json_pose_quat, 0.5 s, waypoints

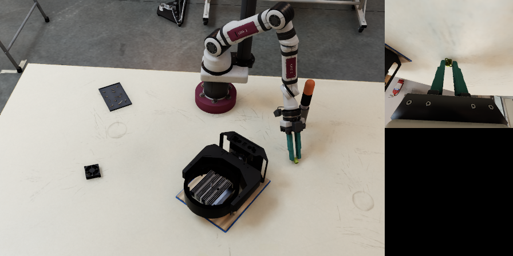R 295 304 22, 55 17 -82, -44 89 -11, 17. Camera 1338 30 1267, -68 -6 -73, -9 100 0
{"arm": {"position": [0.295, 0.304, 0.022], "rotation": [0.301, -0.233, 0.925, 0.019], "gripper": 0.017}}

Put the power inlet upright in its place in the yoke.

{"arm": {"position": [0.297, 0.287, 0.047], "rotation": [0.247, -0.210, 0.946, -0.021], "gripper": 0.011}}
